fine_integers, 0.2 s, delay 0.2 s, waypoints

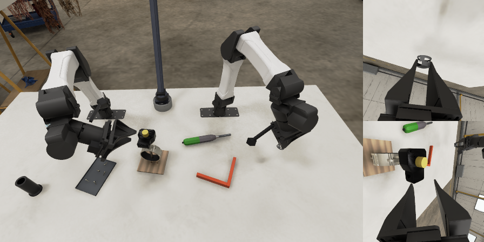R 376 -58 226, -6 81 -59, -12 58 81, 40. L 354 477 129, 4 52 -85, -99 -11 -11, 23. Camera 752 130 717, -66 -3 -75, -1 100 -3
37551,-5832,22648,2130,-27891,-14224,3970,35355,47673,12851,-20114,17444,4518,2348

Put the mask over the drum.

37673,-5805,22701,1397,-27228,-14550,3957,39932,42335,14553,-17291,19426,3526,1901
